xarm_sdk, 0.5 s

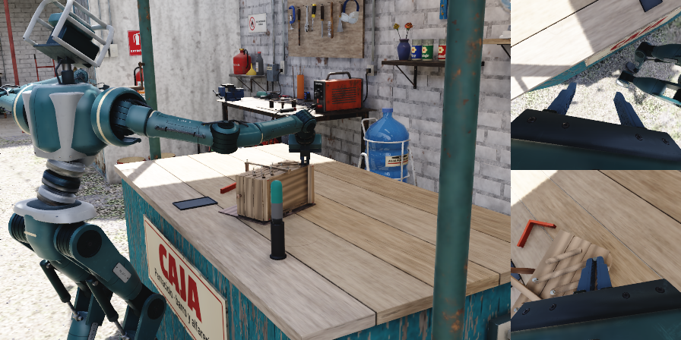R 577 -550 172, 54 32 -78, 50 -87 0, 6. L 391 324 273, 11 -32 -94, -94 -34 0, 69. Base. Camera -1024 -1475 599, 79 56 -24, 57 -82 -3
right.set_servo_cartesian([577.4, -549.6, 171.7, -179.7, -38.8, 29.6])
right.set_gripper_position(47)
left.set_servo_cartesian([391.5, 323.6, 273.5, 180.0, -19.7, -70.2])
left.set_gripper_position(537)
base.move(0.0, 0.0, 0.0)

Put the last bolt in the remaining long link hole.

right.set_servo_cartesian([577.4, -549.6, 171.9, -179.7, -38.8, 29.6])
right.set_gripper_position(163)
base.move(0.1, 0.1, 0.0)
